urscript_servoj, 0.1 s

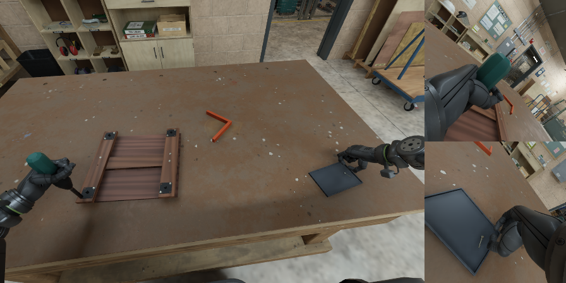R joints 71 84 -105 78 134 -30 -62, 445 -524 20, 0 0 -100, 91 42 -1, 2, tips 15 29 91, 15 50 92, 5 37 62, -8 34 56, -18 33 50. L joints -13 27 28 108 111 -55 15, 445 306 184, 26 -97 -2, -96 -26 -5, 0, tips 12 -37 97, 18 -22 94, 6 -33 65, -8 -32 64, -19 -31 62. Torso joints 681. Base. Camera 128 -12 588, 65 -8 -75, -12 -99 0
servoj([1.2377, 1.4728, -1.8244, 1.3666, 2.3403, -0.5311, -1.0736]) # right
rq_move(247) # right
set_thumb([0.015, 0.029, 0.091]) # right
set_index([0.015, 0.050, 0.092]) # right
set_middle([0.005, 0.037, 0.062]) # right
set_ring([-0.008, 0.034, 0.056]) # right
set_little([-0.018, 0.033, 0.050]) # right
servoj([-0.2325, 0.4730, 0.4844, 1.8778, 1.9456, -0.9527, 0.2628]) # left
rq_move(255) # left
set_thumb([0.012, -0.037, 0.097]) # left
set_index([0.018, -0.022, 0.094]) # left
set_middle([0.006, -0.033, 0.065]) # left
set_ring([-0.008, -0.032, 0.064]) # left
set_little([-0.019, -0.031, 0.062]) # left
set_torso([0.681])
set_base([0.000, 0.000, 0.0000])

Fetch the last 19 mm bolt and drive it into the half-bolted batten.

servoj([1.2734, 1.5249, -1.8728, 1.5003, 1.9862, -0.3621, -0.5490]) # right
set_index([0.015, 0.051, 0.092]) # right
set_middle([0.005, 0.037, 0.063]) # right
set_ring([-0.008, 0.034, 0.055]) # right
servoj([-0.2295, 0.4626, 0.4841, 1.8633, 1.9553, -0.9590, 0.2513]) # left
set_thumb([0.023, -0.056, 0.088]) # left
set_index([0.021, -0.005, 0.078]) # left
set_middle([0.006, -0.034, 0.059]) # left
set_ring([-0.009, -0.034, 0.055]) # left
set_little([-0.018, -0.033, 0.050]) # left
